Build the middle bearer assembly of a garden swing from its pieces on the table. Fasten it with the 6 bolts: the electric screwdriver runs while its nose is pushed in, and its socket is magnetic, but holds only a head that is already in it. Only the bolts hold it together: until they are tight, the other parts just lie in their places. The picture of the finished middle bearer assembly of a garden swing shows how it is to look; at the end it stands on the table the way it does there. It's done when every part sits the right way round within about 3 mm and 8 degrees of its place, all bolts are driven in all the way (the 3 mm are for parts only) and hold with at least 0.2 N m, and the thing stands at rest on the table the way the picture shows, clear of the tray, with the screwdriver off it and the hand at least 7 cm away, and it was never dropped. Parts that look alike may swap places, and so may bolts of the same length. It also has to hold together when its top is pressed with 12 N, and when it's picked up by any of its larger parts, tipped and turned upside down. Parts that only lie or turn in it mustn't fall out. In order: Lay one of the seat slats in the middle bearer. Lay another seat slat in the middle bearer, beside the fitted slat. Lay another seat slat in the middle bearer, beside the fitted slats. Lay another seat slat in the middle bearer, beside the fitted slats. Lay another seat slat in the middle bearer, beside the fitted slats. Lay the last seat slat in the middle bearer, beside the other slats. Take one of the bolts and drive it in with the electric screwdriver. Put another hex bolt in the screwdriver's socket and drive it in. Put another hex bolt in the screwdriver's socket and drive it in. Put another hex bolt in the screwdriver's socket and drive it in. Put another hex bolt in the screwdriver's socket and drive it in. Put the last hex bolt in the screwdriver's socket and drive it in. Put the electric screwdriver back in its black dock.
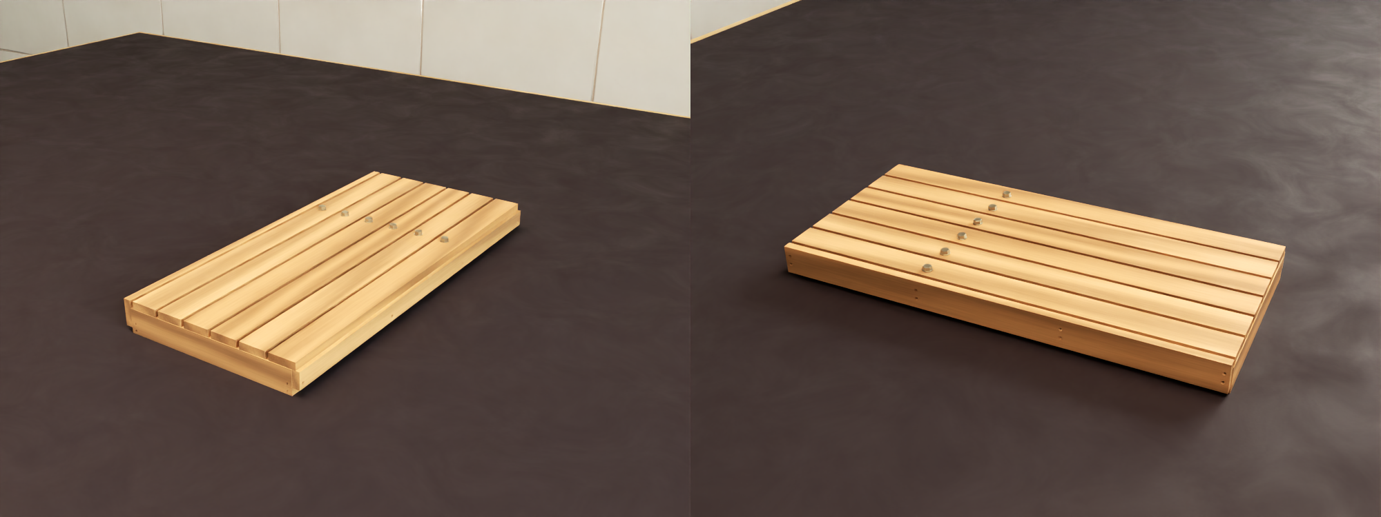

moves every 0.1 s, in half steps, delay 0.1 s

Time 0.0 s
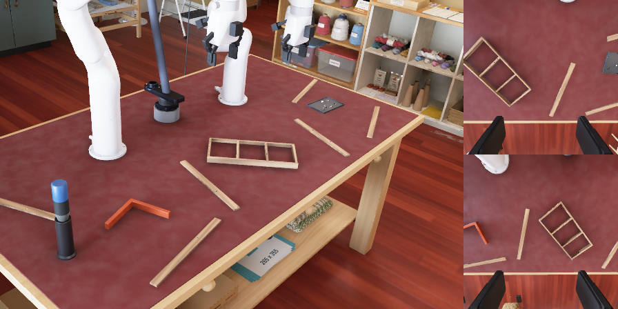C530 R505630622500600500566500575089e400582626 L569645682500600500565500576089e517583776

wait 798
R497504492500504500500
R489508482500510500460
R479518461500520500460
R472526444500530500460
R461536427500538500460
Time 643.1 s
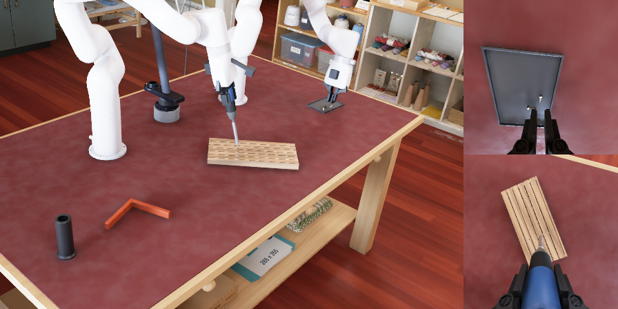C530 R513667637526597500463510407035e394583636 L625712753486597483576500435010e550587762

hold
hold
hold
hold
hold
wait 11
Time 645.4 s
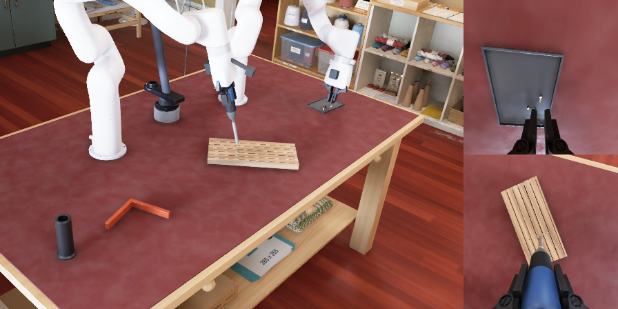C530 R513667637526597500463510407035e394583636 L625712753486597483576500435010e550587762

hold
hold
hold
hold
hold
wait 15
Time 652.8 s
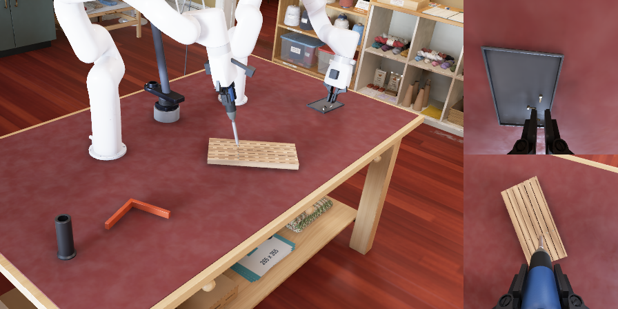C530 R513667637526597500463510407035e394583636 L625712753486597483576500435010e550587762

hold
R502502500 L500506500500502500497
R504510497 L500518500500510500505
R506516497 L498528500500512500500
R504514497 L498526500500510500500
R504508499 L498518502
R502506500 L501510506
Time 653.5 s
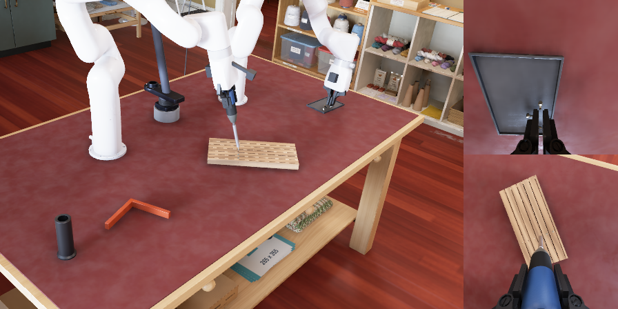C530 R514669637526597500463510407035e396583635 L625716754485597483572500431005e553589762

R500506500 L508502511
L510500512
R496500499 L510500512
R496498499 L508500513
R502498500499500504500 L506500511
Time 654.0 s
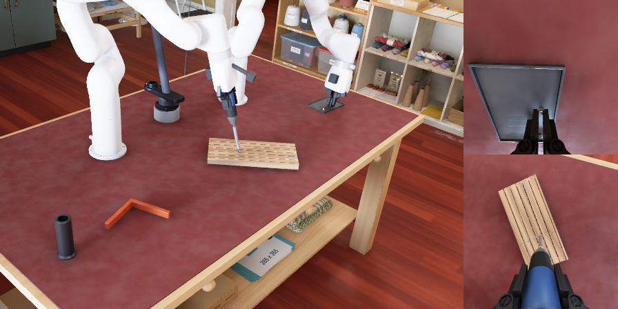C530 R514671637526597500463510407035e397583635 L626717756484597484571500430005e555590763

R518496501498500512500 L503500506
R531496503499500518500 L500500502502500500505
R537496502500502522500 L500496500505500495500
R535498504499500520500 L499492496509500490500
R535500504499500520500 L497490496514500486500
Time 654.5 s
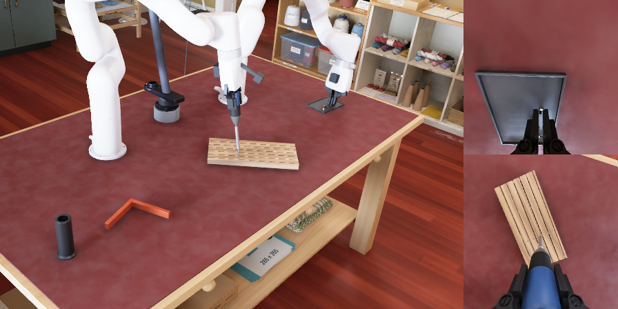C530 R519670637515599499462505408035e407581635 L627717757485598485572500430005e555590763

R527502504499500516500 L497490496516500485500
R515502504 L497492496512500488500
L498494498509500492500
hold
hold
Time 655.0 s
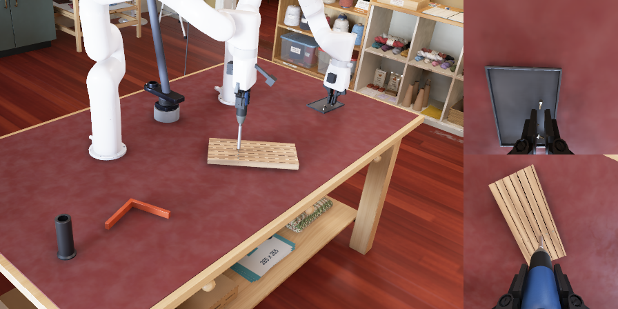C530 R524670638503600498462499408035e419581635 L627715757495600495572500430010e549587760

R500502500
L500500500
hold
hold
hold
hold
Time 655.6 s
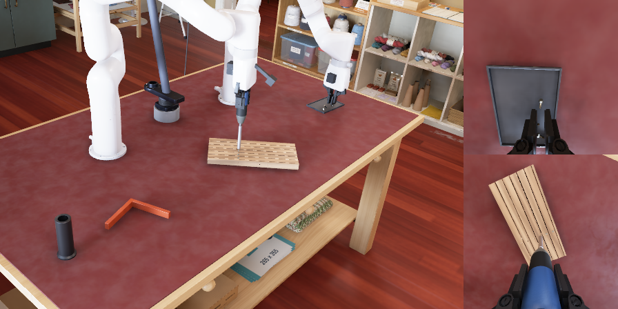C530 R524670638503600498462499408035e419581635 L627715757496600496572500430010e549587760

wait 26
R500500500
R498492500
R494484499501500494500
R482478499500500486500
R471480499499500480500
R462490500500500478500
R460494501500500478500
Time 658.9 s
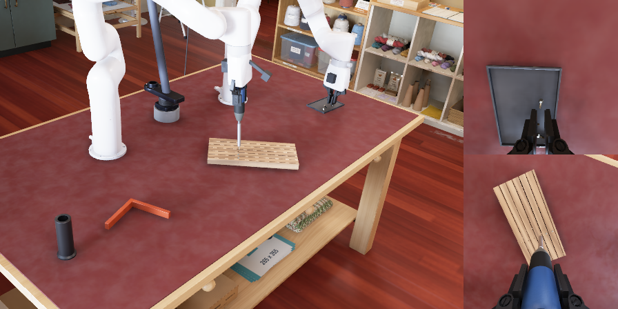C530 R521667637511599498462502407035e410581635 L627715757496600496572500430010e549587760

R465496500499500482500
R476498502500500486500
R484500503500500490500
R488502500 L500500500
R494500499499500496500
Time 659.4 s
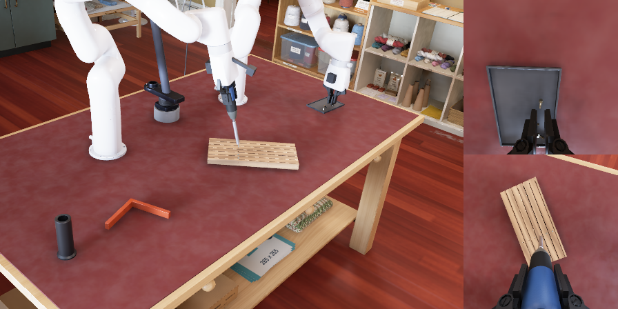C530 R514667638526597498463508407035e394583636 L627715757496600496572500430010e549587760

hold
hold
hold
hold
hold
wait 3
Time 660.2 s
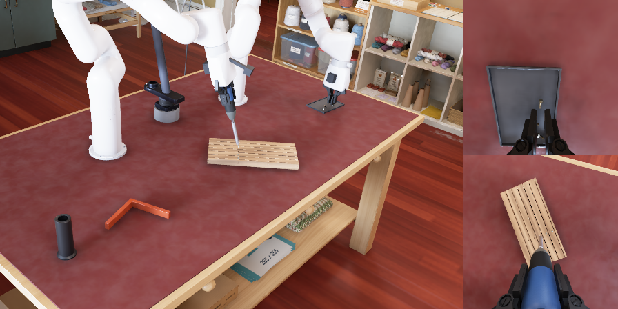C530 R513667638528596498463508407035e393584636 L627715757496600496572500430010e549587760

hold
hold
hold
hold
hold
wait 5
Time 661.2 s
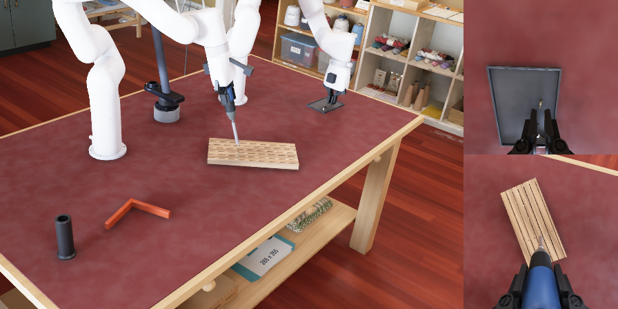C530 R513667638528596498463508407035e393584636 L627715757496600496572500430010e549587760

hold
hold
hold
hold
hold
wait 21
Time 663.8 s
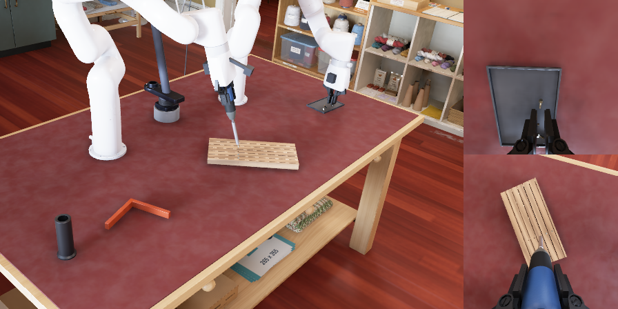C530 R513667638528596498463508407035e393584636 L627715757496600496572500430010e549587760

hold
hold
hold
hold
hold
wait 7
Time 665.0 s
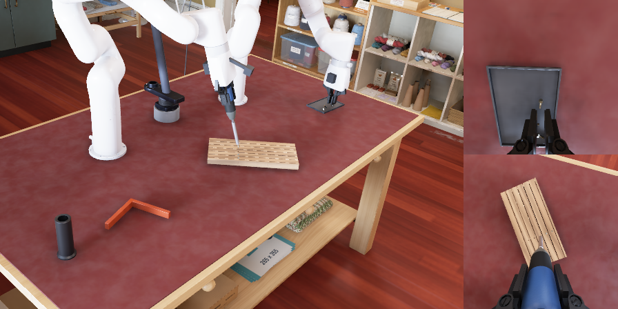C530 R513667638528596498463508407035e393584636 L627715757496600496572500430010e549587760

hold
hold
hold
hold
hold
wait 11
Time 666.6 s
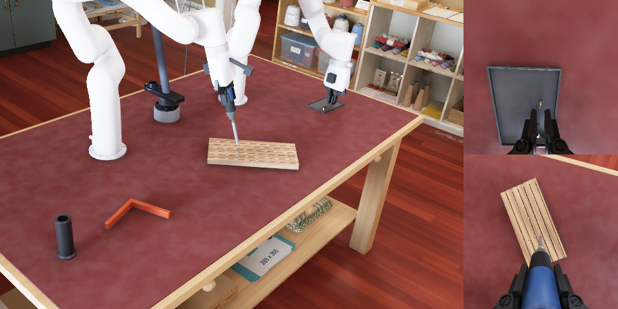C530 R513667638528596498463508407035e393584636 L627715757496600496572500430010e549587760

hold
hold
hold
hold
hold
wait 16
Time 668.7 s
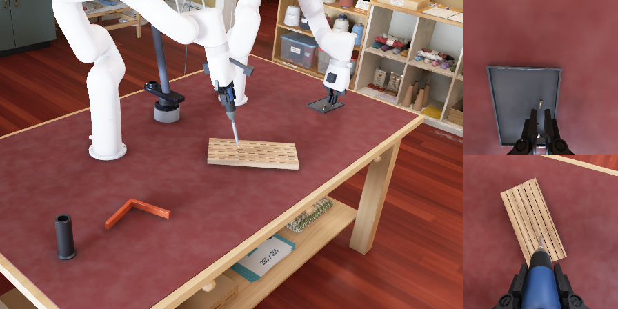C530 R513667638528596498463508407035e393584636 L627715757496600496572500430010e549587760

hold
hold
hold
hold
hold
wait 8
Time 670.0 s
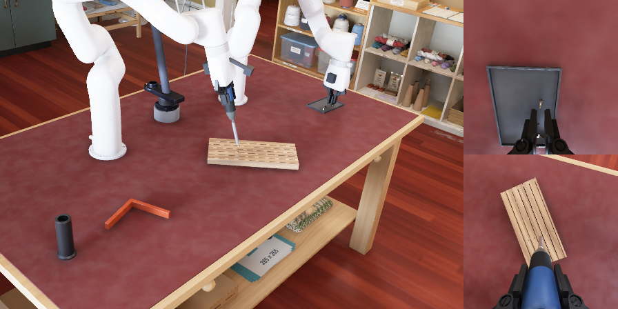C530 R513667638528596498463508407035e393584636 L627715757496600496572500430010e549587760

hold
hold
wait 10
R502502500 L500504500500502498500
R504510499 L502510502500504498500
R504516501 L500516502500504500500
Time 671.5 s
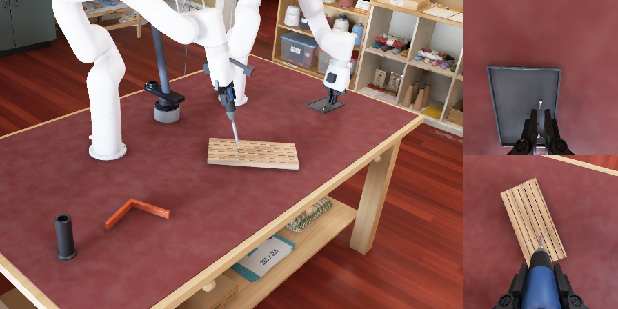C530 R513667638528596498463508407035e393584636 L627715757497600496571500430010e549587760

R504514501 L502514502500504500500
R504508501 L500512502
R502506500 L498508500
R500504500 L498506498
R498502500
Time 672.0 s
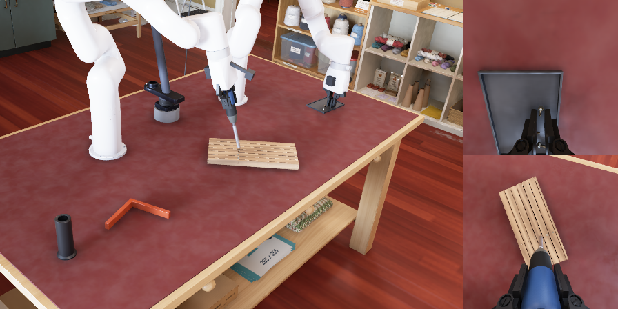C530 R514671638528596498463508407035e395583636 L627718757497600496569500428010e551588760

R496500501 L500504498
hold
R504496499501500504500 L500504498500500500495
R520496501502500512500 L500504498500500500495
R533494501501500518500 L500504498500500500495
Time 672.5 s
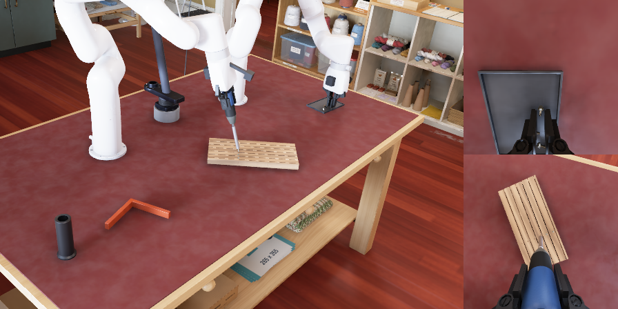C530 R513671638527596498463508407035e396583636 L627718757497600497570500428010e551588760

R536494500500500522500
R535496500500500522500 L500504498498502500494
R536498498502500522500 L500498498
R530500499501500516500
R518500499499502508500 L500504500
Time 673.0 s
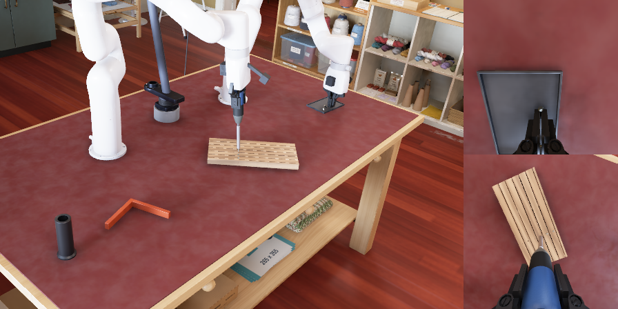C530 R522670638508600498462502407035e414581635 L627718757497600496569499428002e551588760

hold
R502496500500500498500
hold
hold
hold
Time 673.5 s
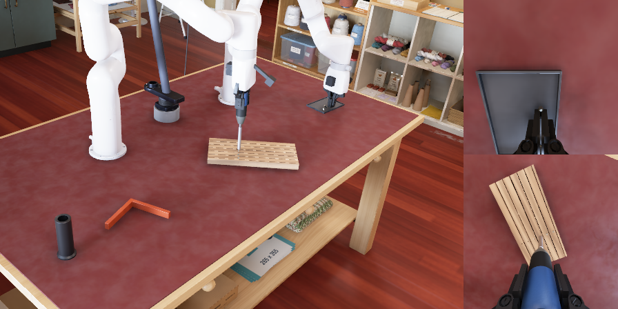C530 R524670638504600498462500408035e418581635 L627718757497600496569499428002e552588760

hold
hold
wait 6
R500500500 L500496500
R500506500 L500484502
R502510500 L499464494500506500500
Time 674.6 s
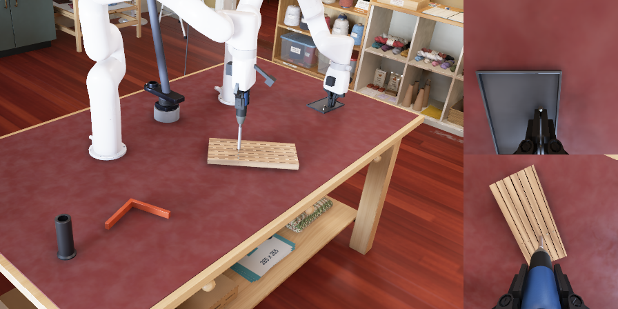C530 R524670638504600498462500408035e418581635 L627718757497600496569499428002e551588760

R502510500 L497440480500518500500
R504508497 L490432455502538500500
R502512498 L486436431502562500500
R502514498 L481448412502578500500
L481452410502584498500
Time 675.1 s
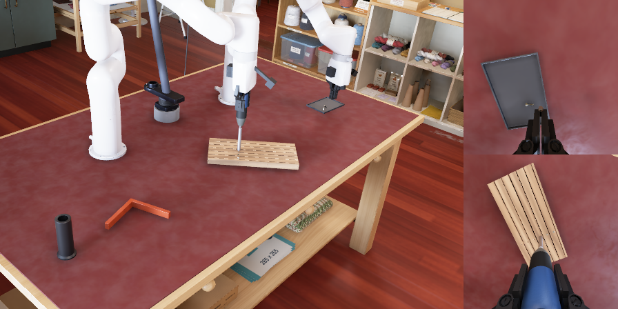C530 R525672638503600499462500408035e420581635 L625705749497600497549499413002e541584758

L477458413502586498500
R500510498 L474464415499586496500
L470468418499584494500
L471470424496580490500
R498510500 L469468424494580489500
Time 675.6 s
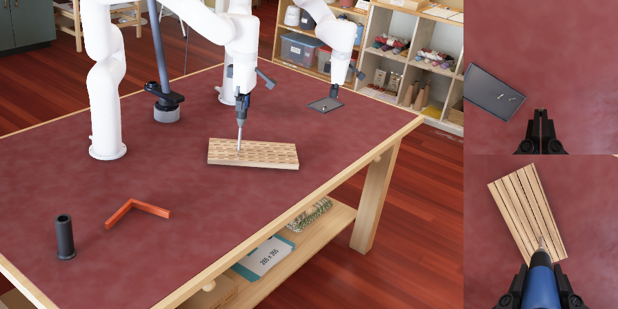C530 R525672638504600499462500408035e420581635 L620696729499600500483500401002e532582755

L468470428492578489500
L466468431488574488500
R498510500 L467468439486570488500
R498510498 L466466441482570489500
L462468445480566489500
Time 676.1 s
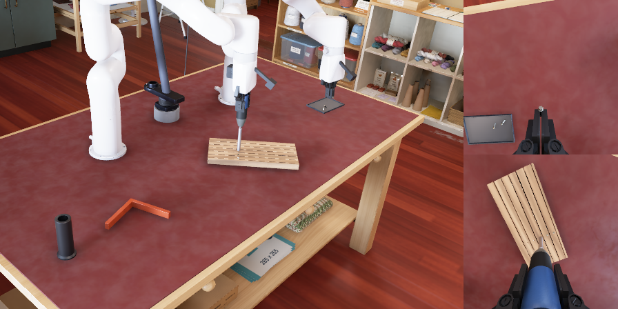C530 R525672638504600498462500408035e420581635 L612688710507599492424500435002e520581755

L459472448476562492500
L458476454475560494500
L459478458473556496500e480502514
R500510498 L459476462473552498500
L459474464472548501500
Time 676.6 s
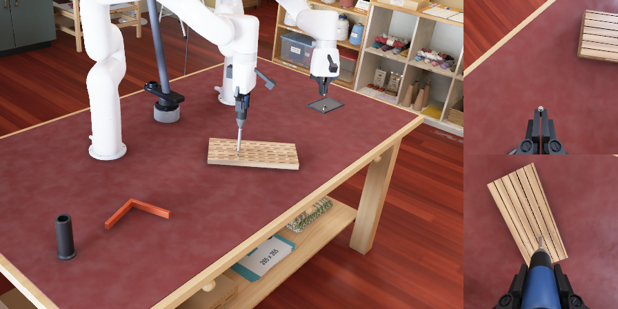C530 R525673638504600499462500408035e420581635 L601680696503594467400500491002e512581760

L458478469472548505500
R498510498 L459480470473544507500
L461480472473542509500
L461480474474540513500
R500510498 L465482475474540515500
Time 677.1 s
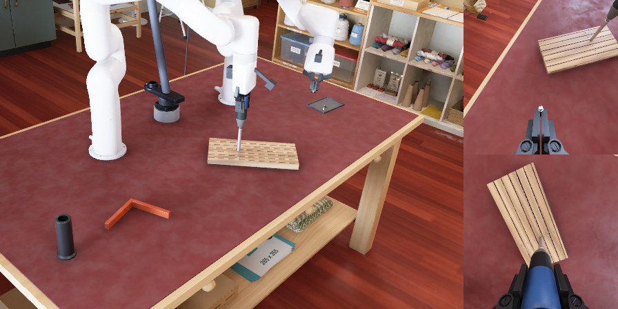C530 R525673638504600499462500408035e420581635 L591674687484584448405501530002e512581762

L468484477474540515500
L466486477476538516500
L466484477478536516500
L466484479483532517500
R500510498 L475486484484528515500
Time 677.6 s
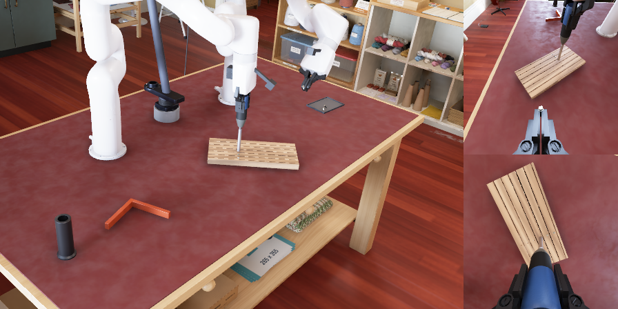C530 R525673637504600499462500408035e420581635 L581670681456568442420501560002e522581759

R498512498 L484490490490520512500
L493494495493512507500
hold
hold
R500510498
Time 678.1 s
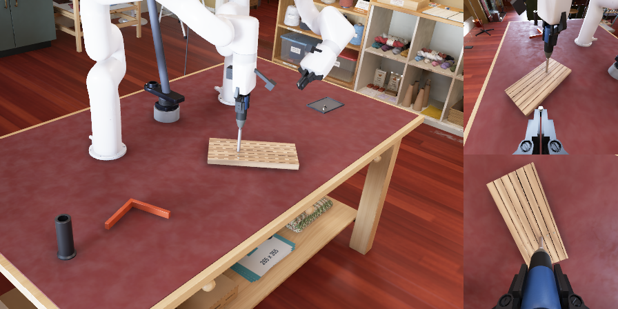C530 R525673637504600499462500408035e420581635 L577667678442559444431500572002e528581755

hold
hold
hold
hold
R498512498
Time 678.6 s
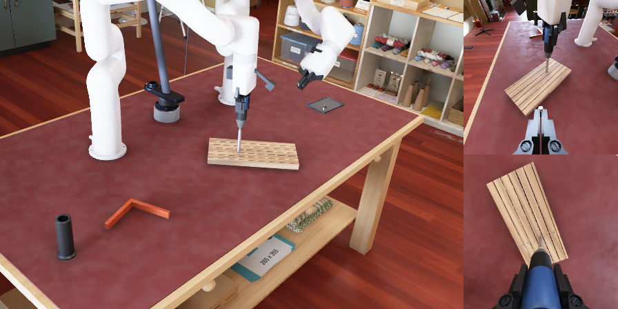C530 R525673637504600499462500408035e420581635 L577667678442559444430500572002e528581755

hold
hold
hold
hold
hold
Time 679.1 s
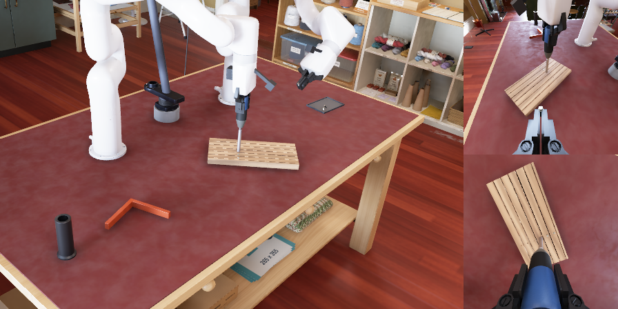C530 R525674637504600499462500408035e420581635 L577667678442559444430500572002e528581755

hold
hold
hold
hold
hold
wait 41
